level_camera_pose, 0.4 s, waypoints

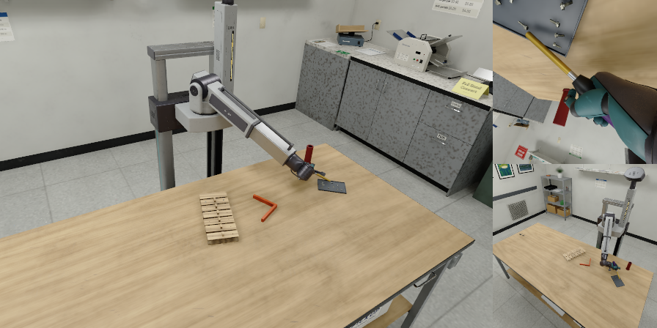R 414 974 1541, 35 -18 92, -14 96 25, 0, tips 36 65 102, 19 32 73, 5 29 74, -8 26 68, -20 28 68. Base. Camera 1815, 4 55 84, 100 -6 0
R603743635535482592486596525000t500500500i500500500m500500500r500500500l500500500 B500500500

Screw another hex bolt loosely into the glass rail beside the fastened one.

R604745635535482592486596524000t498501499i501499495r499500494l503501486
